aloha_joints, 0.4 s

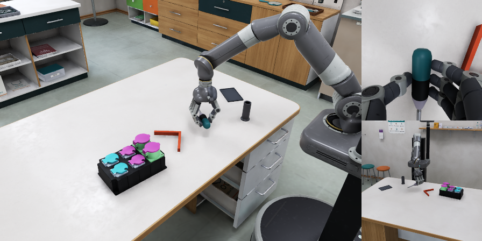R joints -25 38 -7 92 -4 63 -58, 595 219 82, -9 7 -99, 61 79 0, 30, tips 0 -29 176, 30 24 178, 0 24 178, -30 24 178. Torso joints 678. Base. Camera -129 1197 915, 55 -61 -57, -74 -67 1
[-0.434, 0.671, -0.129, 1.614, -0.072, 1.095, -1.018, 0.19, 0.000, -0.029, 0.176, 0.030, 0.024, 0.178, 0.000, 0.024, 0.178, -0.030, 0.024, 0.178, 0.678, 0.000, 0.000, 0.000]

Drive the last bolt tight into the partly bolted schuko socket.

[-0.386, 0.739, -0.067, 1.358, 0.002, 1.429, -0.963, 0.10, 0.000, -0.003, 0.165, 0.030, 0.012, 0.173, 0.000, 0.010, 0.173, -0.030, 0.010, 0.173, 0.678, 0.000, 0.000, 0.000]
